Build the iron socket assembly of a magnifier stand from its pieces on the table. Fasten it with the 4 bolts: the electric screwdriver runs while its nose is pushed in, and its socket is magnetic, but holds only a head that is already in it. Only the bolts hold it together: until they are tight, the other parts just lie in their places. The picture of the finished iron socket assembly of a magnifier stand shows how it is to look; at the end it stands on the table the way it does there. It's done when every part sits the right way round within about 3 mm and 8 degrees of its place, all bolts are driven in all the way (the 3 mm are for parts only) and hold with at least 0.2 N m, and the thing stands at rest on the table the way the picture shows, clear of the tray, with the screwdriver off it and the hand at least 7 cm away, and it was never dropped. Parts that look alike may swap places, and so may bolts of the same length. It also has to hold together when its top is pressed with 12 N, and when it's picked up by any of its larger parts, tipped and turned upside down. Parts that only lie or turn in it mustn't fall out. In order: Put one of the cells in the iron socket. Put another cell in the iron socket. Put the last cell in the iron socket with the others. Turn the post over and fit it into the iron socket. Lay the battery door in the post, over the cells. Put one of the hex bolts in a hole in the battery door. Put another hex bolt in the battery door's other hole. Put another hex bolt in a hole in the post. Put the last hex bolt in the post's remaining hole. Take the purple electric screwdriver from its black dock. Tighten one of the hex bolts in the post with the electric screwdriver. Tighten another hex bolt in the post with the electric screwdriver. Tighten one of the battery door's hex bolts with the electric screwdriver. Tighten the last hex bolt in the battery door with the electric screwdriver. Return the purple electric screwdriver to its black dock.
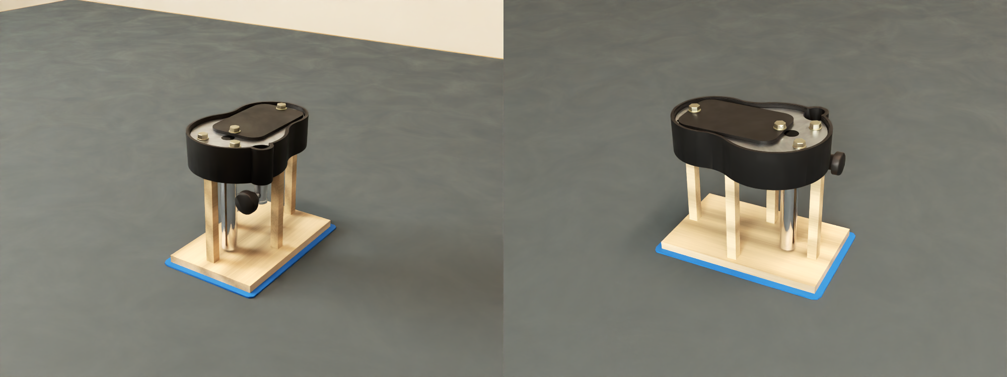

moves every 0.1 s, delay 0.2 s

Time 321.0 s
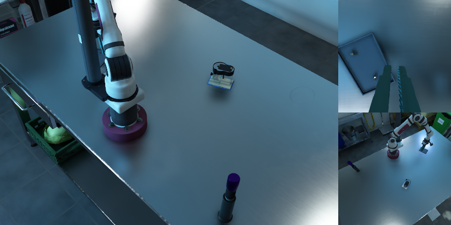C547 R430767585508600497568492427011

R490516504
R497510502
hold
hold
hold
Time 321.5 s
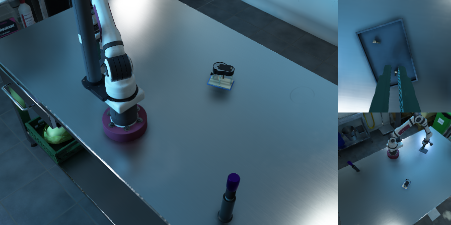C547 R422774588500600501573501432011

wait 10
R500501499500499500500
R500503497500496500500
R500504496500495500500
R500505497500495500500
R500505498500496500500
